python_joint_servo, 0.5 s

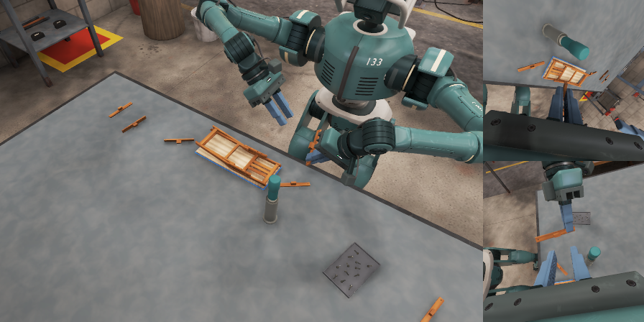R joints 122 44 -103 100 -38 60 -42, 439 -54 1116, 0 70 -72, 100 1 1, 26. L joints 102 41 -89 98 -57 67 -109, 457 49 1035, -4 -62 -78, 30 -76 58, 4. Torso joints 330. Base. Camera 1042 218 1704, -54 -36 -76, -56 83 0
right.servo_j([2.136, 0.770, -1.802, 1.749, -0.665, 1.051, -0.738])
right.gripper.move(0.026)
left.servo_j([1.773, 0.721, -1.547, 1.718, -0.990, 1.161, -1.903])
left.gripper.move(0.004)
torso.move(0.330)
base.move(0.000, 0.000, 0.000)

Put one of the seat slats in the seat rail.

right.servo_j([2.094, 0.720, -1.814, 1.772, -0.692, 0.959, -0.705])
left.servo_j([1.744, 0.630, -1.449, 1.616, -0.985, 1.123, -2.188])
left.gripper.move(0.000)
